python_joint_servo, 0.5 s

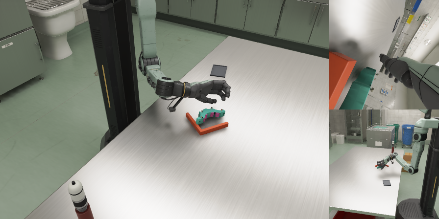R joints 52 0 110 76 -89 -149, 534 -196 831, 95 -11 -28, 11 99 0, 0, tips 80 114 94, 30 97 126, 7 101 133, -17 94 127. Torso joints 525. Base. Camera 694 -1130 1542, -33 71 -63, 91 41 -1
arm.servo_j([0.912, 0.000, 1.920, 1.319, -1.549, -2.606])
arm.gripper.move(0.000)
arm.move_thumb(0.080, 0.114, 0.094)
arm.move_index(0.030, 0.097, 0.126)
arm.move_middle(0.007, 0.101, 0.133)
arm.move_ring(-0.017, 0.094, 0.127)
torso.move(0.525)
base.move(0.000, 0.000, 0.000)

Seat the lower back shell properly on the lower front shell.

arm.servo_j([0.908, 0.011, 1.952, 1.263, -1.546, -2.516])
arm.move_thumb(0.079, 0.114, 0.095)
arm.move_middle(0.007, 0.102, 0.133)
arm.move_ring(-0.018, 0.094, 0.127)
